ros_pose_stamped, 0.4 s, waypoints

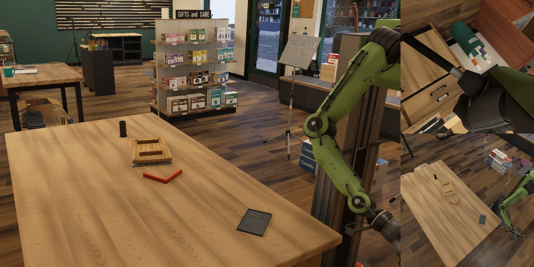R 454 -444 147, 85 -53 1, 47 75 -47, 0, tips 35 65 102, 20 39 66, 6 38 66, -10 36 59. Base. Camera 773 -1283 750, -81 48 -34, 50 86 1
pose: {position: {x: 0.4535, y: -0.4444, z: 0.1468}, orientation: {x: 0.022, y: 0.703, z: -0.355, w: 0.616}}
gripper: {position: 0.0000}
thumb: {thumb_x: 0.0350, thumb_y: 0.0646, thumb_z: 0.1022}
index: {index_x: 0.0201, index_y: 0.0390, index_z: 0.0660}
middle: {middle_x: 0.0055, middle_y: 0.0380, middle_z: 0.0656}
ring: {ring_x: -0.0097, ring_y: 0.0357, ring_z: 0.0594}
base: {forward: 0.0000, left: 0.0000, turn_left: 0.000}

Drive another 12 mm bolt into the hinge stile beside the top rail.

pose: {position: {x: 0.3296, y: -0.4888, z: 0.1774}, orientation: {x: -0.013, y: 0.714, z: -0.151, w: 0.684}}
thumb: {thumb_x: 0.0347, thumb_y: 0.0654, thumb_z: 0.1017}
index: {index_x: 0.0211, index_y: 0.0470, index_z: 0.0580}
middle: {middle_x: 0.0061, middle_y: 0.0461, middle_z: 0.0599}
ring: {ring_x: -0.0109, ring_y: 0.0436, ring_z: 0.0542}
base: {forward: 0.0001, left: 0.0000, turn_left: 0.000}
